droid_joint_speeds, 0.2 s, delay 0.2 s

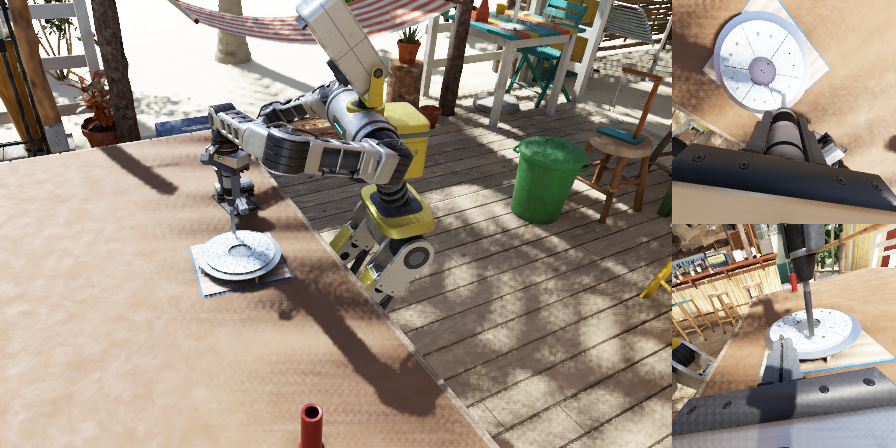R joints 50 49 -79 96 -24 49 -105, 379 -33 81, -14 98 -12, 99 14 0, 2. L joints 110 20 -101 97 -72 84 -68, 418 38 185, 0 0 -100, 62 -79 0, 33. Torso joints 331. Base. Camera 498 1232 873, -25 -79 -55, -96 28 4

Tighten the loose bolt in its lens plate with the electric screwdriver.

[0.00, 0.00, 0.00, 0.00, 0.00, 0.00, 0.00, 1.00, -0.02, 0.00, -0.01, 0.03, -0.02, -0.02, 0.02, 0.79, 0.000, 0.000, 0.000, 0.00]
